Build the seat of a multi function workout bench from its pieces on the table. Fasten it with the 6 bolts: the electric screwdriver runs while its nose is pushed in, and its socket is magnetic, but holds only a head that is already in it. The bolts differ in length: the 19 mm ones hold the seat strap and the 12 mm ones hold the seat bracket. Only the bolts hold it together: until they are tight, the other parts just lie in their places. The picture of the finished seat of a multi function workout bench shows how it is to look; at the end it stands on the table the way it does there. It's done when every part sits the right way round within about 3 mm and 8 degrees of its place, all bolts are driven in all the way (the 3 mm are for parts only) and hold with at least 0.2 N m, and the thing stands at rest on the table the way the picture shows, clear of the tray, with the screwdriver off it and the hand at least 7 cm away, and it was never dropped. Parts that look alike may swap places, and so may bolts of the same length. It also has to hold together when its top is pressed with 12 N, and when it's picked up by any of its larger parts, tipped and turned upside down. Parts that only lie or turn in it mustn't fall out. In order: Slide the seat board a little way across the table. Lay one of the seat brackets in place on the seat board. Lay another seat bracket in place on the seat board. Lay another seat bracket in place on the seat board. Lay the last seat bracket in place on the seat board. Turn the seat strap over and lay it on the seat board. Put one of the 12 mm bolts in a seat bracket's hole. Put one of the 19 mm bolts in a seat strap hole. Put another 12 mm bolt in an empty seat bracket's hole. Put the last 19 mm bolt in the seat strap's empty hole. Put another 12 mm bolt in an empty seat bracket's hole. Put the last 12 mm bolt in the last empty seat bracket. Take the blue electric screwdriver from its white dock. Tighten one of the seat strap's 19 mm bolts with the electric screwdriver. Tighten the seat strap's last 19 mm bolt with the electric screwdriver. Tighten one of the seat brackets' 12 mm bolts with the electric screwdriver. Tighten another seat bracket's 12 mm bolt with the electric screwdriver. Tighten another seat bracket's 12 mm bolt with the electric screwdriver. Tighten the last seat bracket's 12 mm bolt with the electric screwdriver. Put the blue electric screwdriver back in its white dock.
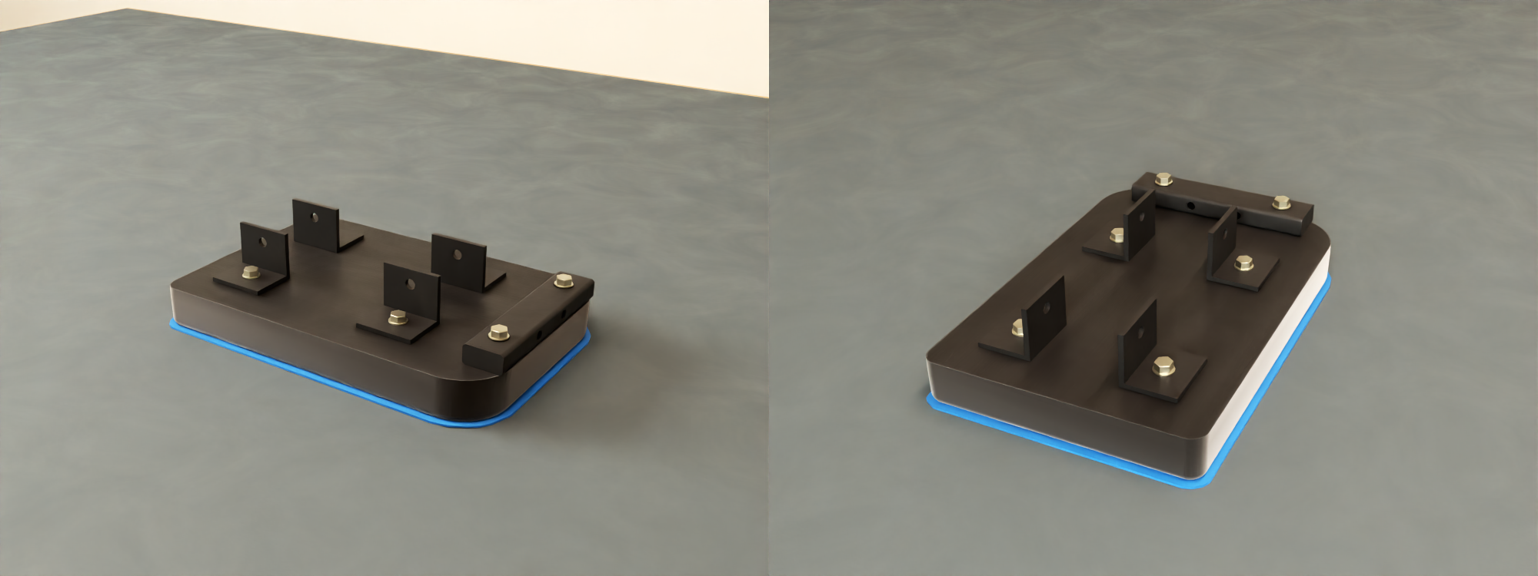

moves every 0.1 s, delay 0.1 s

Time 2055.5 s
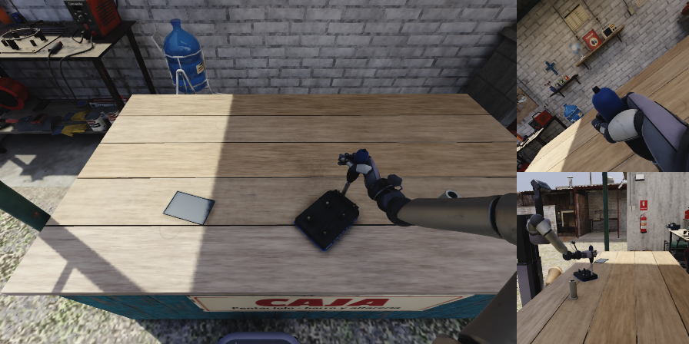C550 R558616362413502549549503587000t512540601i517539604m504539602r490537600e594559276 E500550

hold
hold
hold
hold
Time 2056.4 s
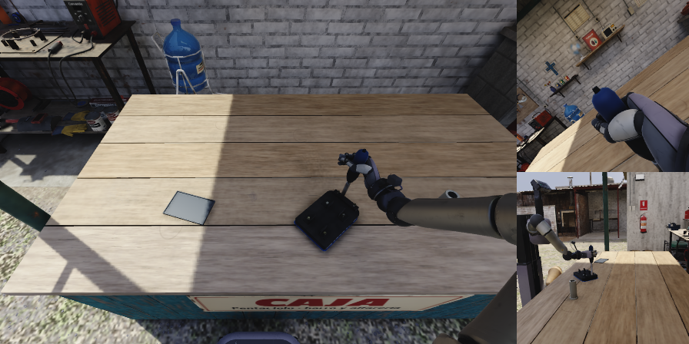C550 R558616362413501549549503587000t512540601i517539604m504539602r490537600e594559276 E500550

hold
hold
hold
hold
hold
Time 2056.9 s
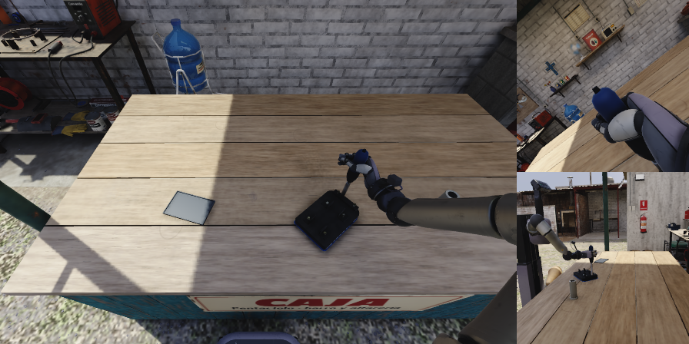C550 R558616362413501549549503587000t512540601i517539604m504539602r490537600e594559276 E500550

hold
hold
hold
hold
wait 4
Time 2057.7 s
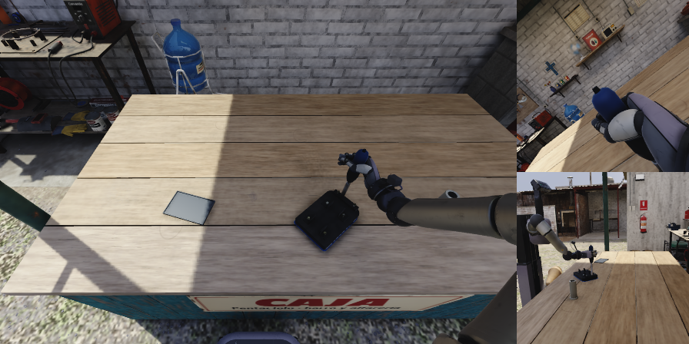C550 R558616362413501549549503587000t512540601i517539604m504539602r490537600e594559276 E500550

hold
hold
hold
hold
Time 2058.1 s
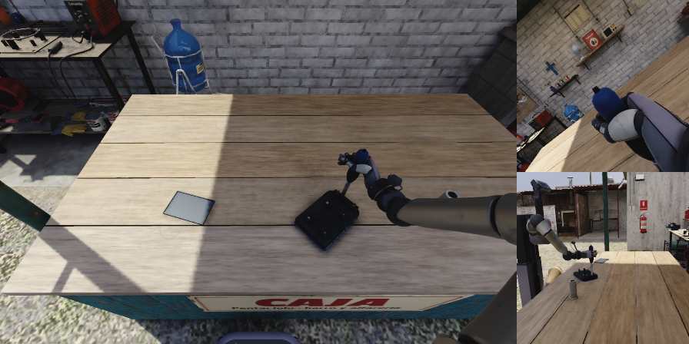C550 R558616362413501549549503587000t512540601i517539604m504539602r490537600e594559276 E500550

hold
hold
Rt510522488
hold
hold
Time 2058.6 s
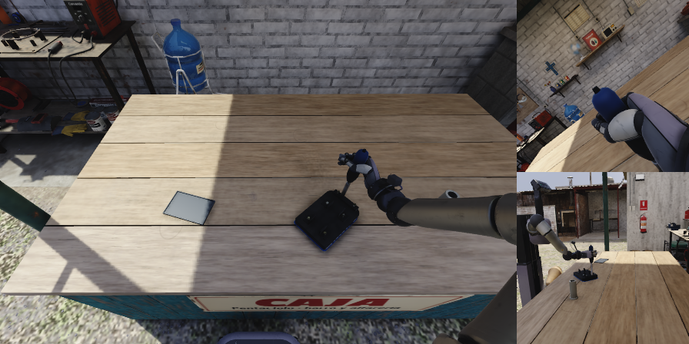C550 R558616362413501549549503587000t512540601i517539604m504539602r490537600e594559276 E500550

hold
hold
hold
hold
hold
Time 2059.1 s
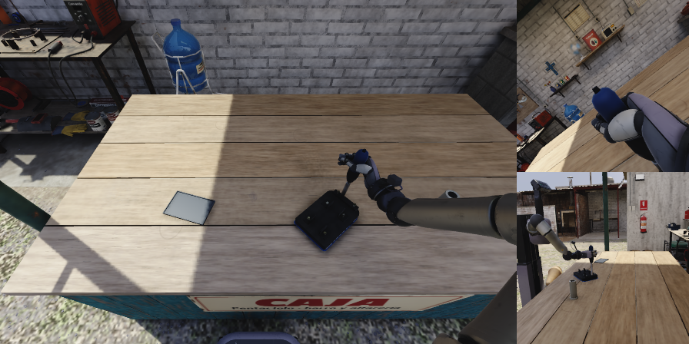C550 R558616362413501549549503587000t512540601i517539604m504539602r490537600e594559276 E500550

hold
hold
hold
hold
hold
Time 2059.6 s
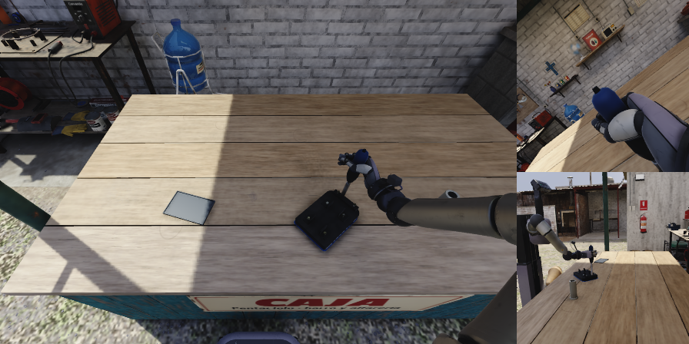C550 R558616362413501549549503587000t512540601i517539604m504539602r490537600e594559276 E500550

hold
hold
hold
hold
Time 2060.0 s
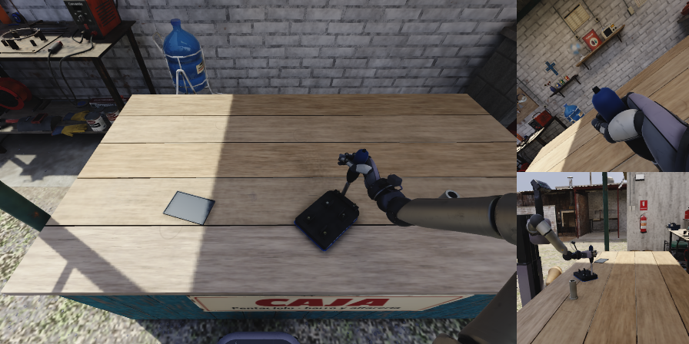C550 R558616362413501549549503587000t512540601i517539604m504539602r490537600e594559276 E500550

hold
hold
hold
hold
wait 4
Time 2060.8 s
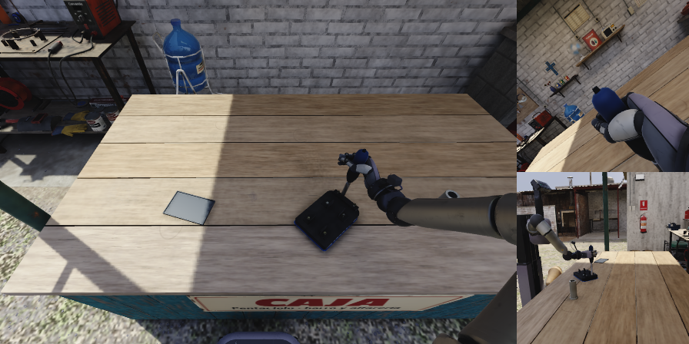C550 R558616362413501549549503587000t512540601i517539604m504539602r490537600e594559276 E500550

hold
hold
hold
hold
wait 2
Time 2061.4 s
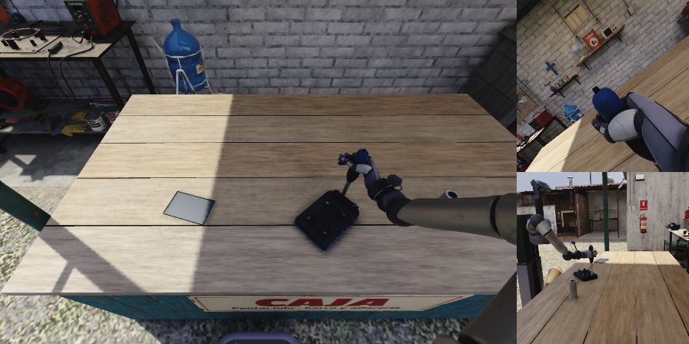C550 R558616362413501549549503587000t512540601i517539604m504539602r490537600e594559276 E500550

hold
hold
hold
hold
hold
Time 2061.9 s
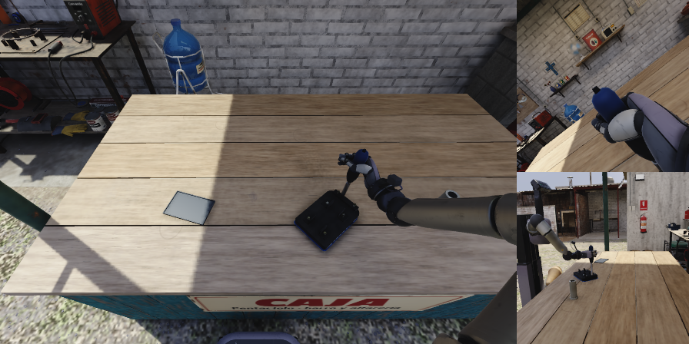C550 R558616362413501549549503587000t512540601i517539604m504539602r490537600e594559276 E500550

hold
hold
hold
hold
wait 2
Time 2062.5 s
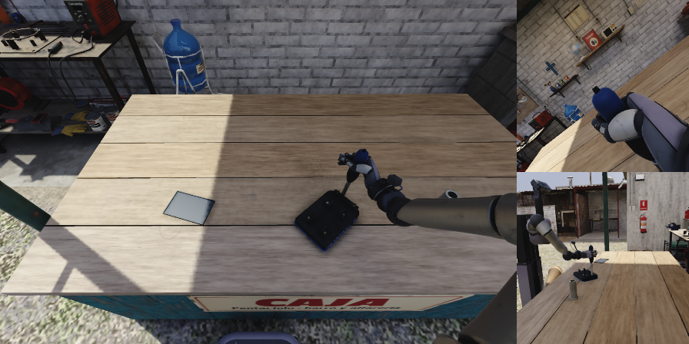C550 R558616362413501549549503587000t512540601i517539604m504539602r490537600e594559276 E500550

hold
hold
hold
hold
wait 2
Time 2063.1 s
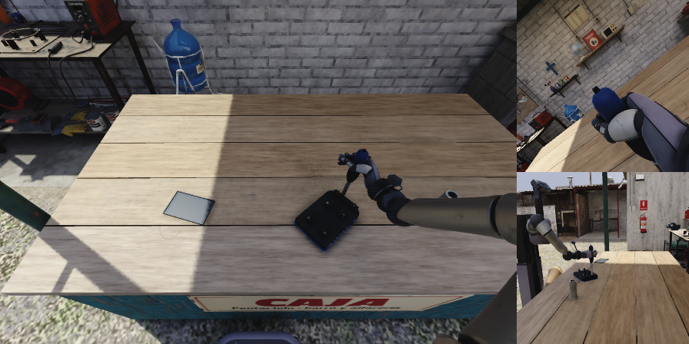C550 R558616362413501549549503587000t512540601i517539604m504539602r490537600e594559276 E500550

hold
hold
hold
hold
hold
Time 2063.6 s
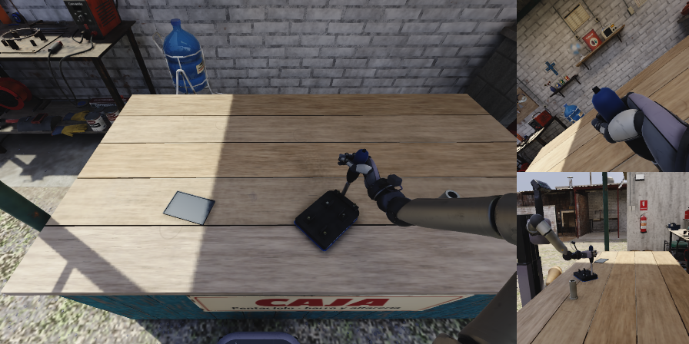C550 R558616362413501549549503587000t512540601i517539604m504539602r490537600e594559276 E500550

hold
hold
hold
hold
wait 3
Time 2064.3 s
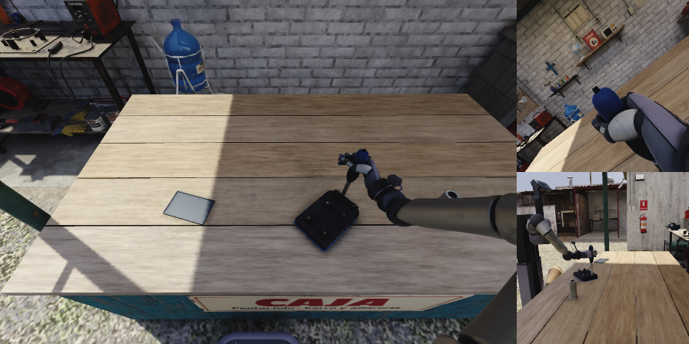C550 R558616362413501549549503587000t512540601i517539604m504539602r490537600e594559276 E500550

hold
hold
hold
hold
hold
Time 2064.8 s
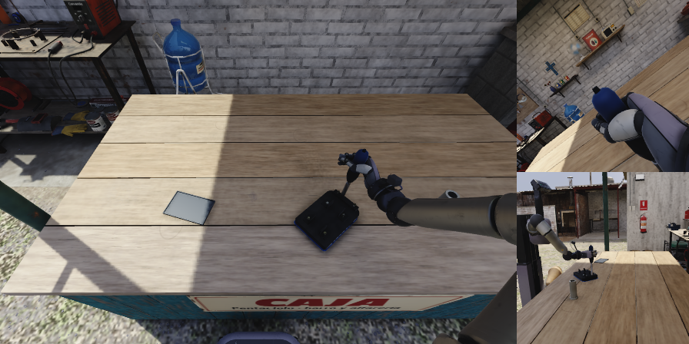C550 R558616362413501549549503587000t512540601i517539604m504539602r490537600e594559276 E500550

hold
hold
hold
hold
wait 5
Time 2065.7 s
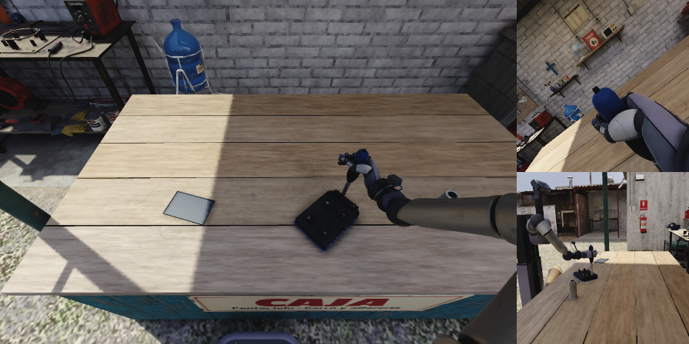C550 R558616362413501549549503587000t512540601i517539604m504539602r490537600e594559276 E500550

hold
hold
hold
hold
